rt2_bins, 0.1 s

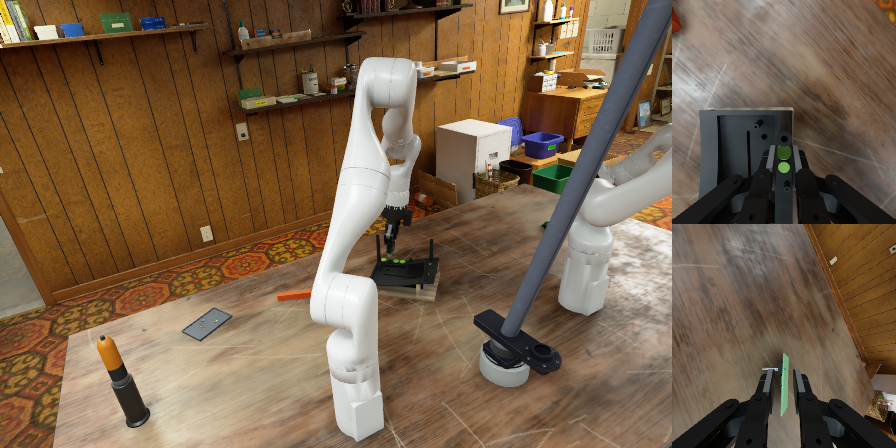R 297 -606 121, 64 24 -73, 75 -39 53, 20. L 460 -19 95, 9 8 -99, 69 -72 0, 15. Camera -446 567 708, 82 -37 -44, -45 -89 -9

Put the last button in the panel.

0 125 116 120 124 120 126 194 128 128 128 128 128 128 254
